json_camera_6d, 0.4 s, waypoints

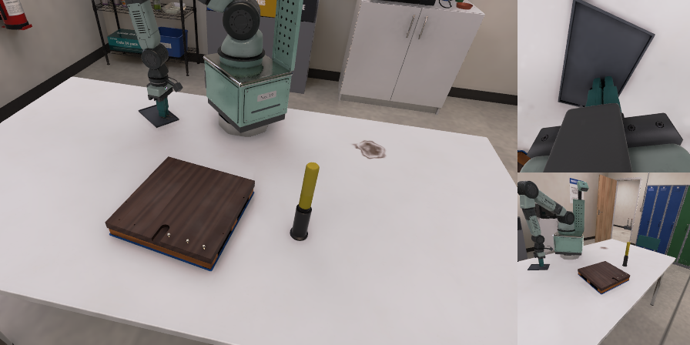R -370 -233 1280, -5 76 65, 31 -60 74, 6. Camera 684, 5 -76 -65
{"arm": {"position": [-0.370, -0.233, 1.280], "rotation": [-0.950, -0.239, 0.202, 0.308, -0.602, 0.737], "gripper": 0.006}}

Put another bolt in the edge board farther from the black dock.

{"arm": {"position": [-0.369, -0.242, 1.272], "rotation": [-0.950, -0.239, 0.202, 0.308, -0.601, 0.737], "gripper": 0.004}}
